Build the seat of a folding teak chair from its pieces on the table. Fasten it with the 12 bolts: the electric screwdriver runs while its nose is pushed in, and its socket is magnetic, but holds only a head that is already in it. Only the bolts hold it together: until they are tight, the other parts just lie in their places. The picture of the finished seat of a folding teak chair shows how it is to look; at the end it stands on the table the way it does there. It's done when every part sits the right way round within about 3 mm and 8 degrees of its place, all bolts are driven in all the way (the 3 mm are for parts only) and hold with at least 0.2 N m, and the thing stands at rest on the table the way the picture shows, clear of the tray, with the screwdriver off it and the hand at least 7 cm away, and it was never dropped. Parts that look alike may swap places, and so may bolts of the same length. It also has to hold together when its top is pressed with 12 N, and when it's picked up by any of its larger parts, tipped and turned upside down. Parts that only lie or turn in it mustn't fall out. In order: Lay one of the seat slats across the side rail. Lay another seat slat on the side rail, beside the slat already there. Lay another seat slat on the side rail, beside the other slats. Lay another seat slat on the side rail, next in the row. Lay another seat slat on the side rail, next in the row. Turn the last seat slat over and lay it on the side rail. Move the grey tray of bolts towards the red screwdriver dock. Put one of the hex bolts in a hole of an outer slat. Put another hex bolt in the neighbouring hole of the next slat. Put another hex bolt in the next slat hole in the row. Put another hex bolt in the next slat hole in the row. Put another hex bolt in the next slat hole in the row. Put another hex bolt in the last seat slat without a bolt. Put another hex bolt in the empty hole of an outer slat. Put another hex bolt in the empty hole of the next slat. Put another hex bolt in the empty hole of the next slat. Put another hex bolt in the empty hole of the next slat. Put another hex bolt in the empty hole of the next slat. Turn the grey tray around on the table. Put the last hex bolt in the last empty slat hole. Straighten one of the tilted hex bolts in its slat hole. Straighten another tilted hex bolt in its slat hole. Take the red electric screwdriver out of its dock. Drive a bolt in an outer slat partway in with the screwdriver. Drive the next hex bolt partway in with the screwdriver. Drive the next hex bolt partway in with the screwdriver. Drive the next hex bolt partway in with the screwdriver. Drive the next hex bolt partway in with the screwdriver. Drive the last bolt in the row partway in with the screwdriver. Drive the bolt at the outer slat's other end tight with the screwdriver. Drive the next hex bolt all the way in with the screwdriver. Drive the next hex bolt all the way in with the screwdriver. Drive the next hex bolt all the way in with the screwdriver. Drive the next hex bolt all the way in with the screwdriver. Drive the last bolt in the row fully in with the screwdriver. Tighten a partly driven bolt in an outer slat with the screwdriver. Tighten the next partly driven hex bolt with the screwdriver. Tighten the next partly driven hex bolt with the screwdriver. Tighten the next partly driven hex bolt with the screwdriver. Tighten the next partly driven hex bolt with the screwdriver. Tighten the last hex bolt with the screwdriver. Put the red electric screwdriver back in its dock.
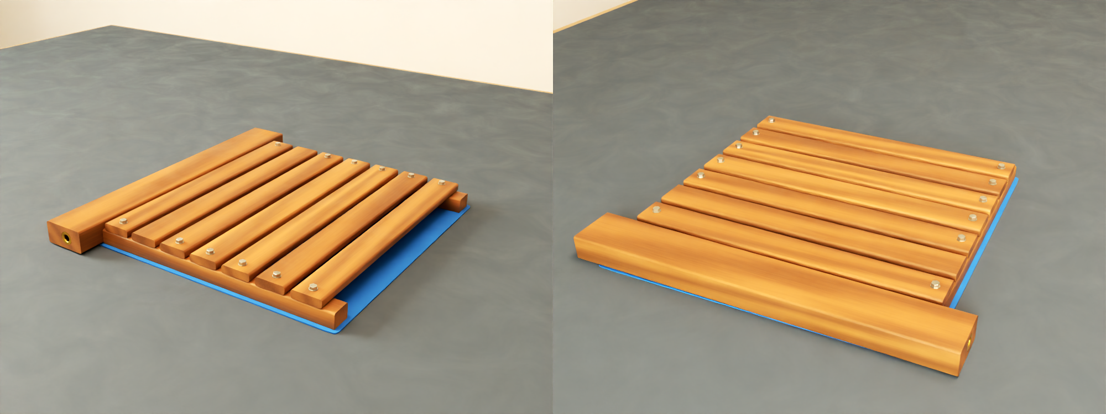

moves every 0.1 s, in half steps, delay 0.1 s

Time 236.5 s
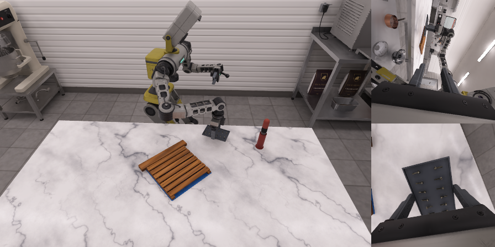C540 R545732499500600500543500590096e475675484 L552709618467499406500400501040e506723701

hold
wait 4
R500496500
R503502499
R504510500
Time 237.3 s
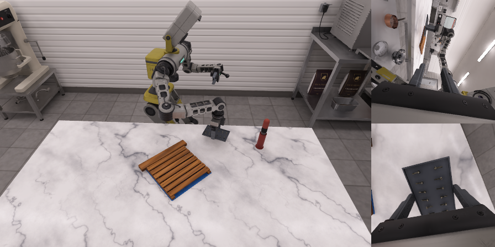C540 R545732499500600500543500590096e475676484 L552709618467499406500400501040e506723701

R502518501
R500524500
R500524500
R502520501
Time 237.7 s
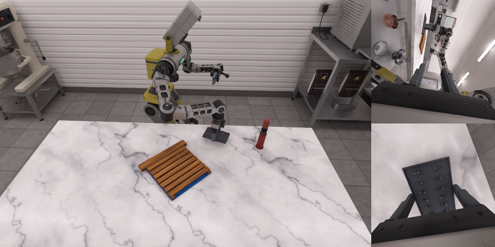C540 R546737499500600500543500590096e475677484 L552709618467499406500400501040e506723701

R500514500
R500506500
hold
hold
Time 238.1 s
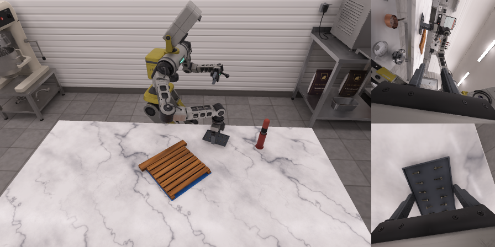C540 R546741499500600500543500590096e476679484 L552709618467499406500400501040e506723701

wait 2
R499496502
R499502502498500499500
R499506502
R499506502
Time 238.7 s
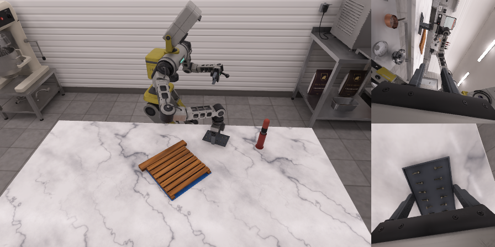C540 R546743499500600500543500590096e476679485 L552709618467499406500400501040e506723701

R500502500
hold
R500500500500500500514
hold
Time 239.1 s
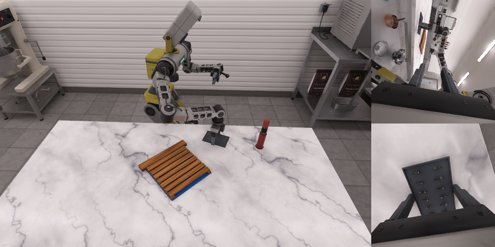C540 R546744499500600500543500590096e476680485 L552709618467499406500400501040e506723701

hold
hold
hold
hold
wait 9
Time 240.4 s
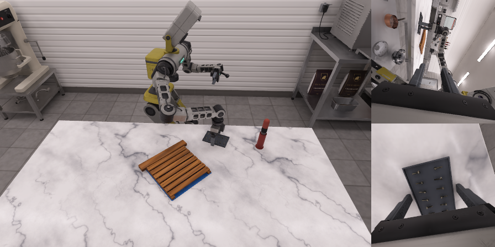C540 R546744499500600500543500590110e476680485 L552709618467499406500400501040e506723701

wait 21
R500486500
R500470500500504500472
R499464497506518507500
R498470495514532514460
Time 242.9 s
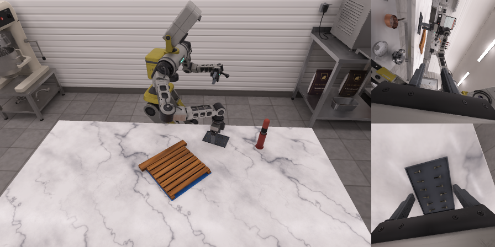C540 R546740499499600500546500589082e476679484 L552709618467499406500400501040e506723701

R499482491518544520469
R499490491520552524476
R501494492523556523500
R503496493526556520495
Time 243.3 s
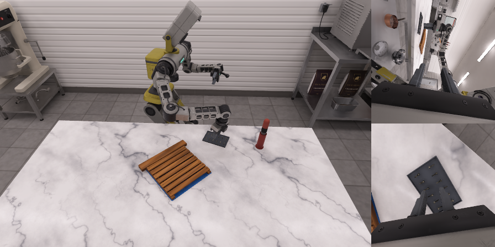C540 R546736497487598517574498567031e480679485 L552709618467499406500400501040e506723701

R505496493527554518500
R506494492529554514500
R508494492530554510500
R508494490532554507500
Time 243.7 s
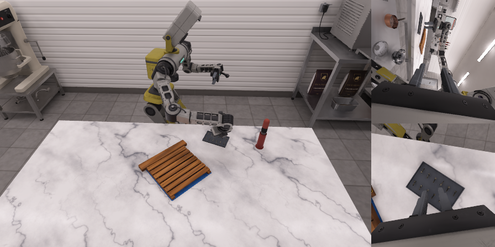C540 R547735495488589544595498530026e483680487 L552709618467499406500400501040e506723701

R510494491531554504500
R511492489532556502500
R514492488531556498500
R514492486531554493500
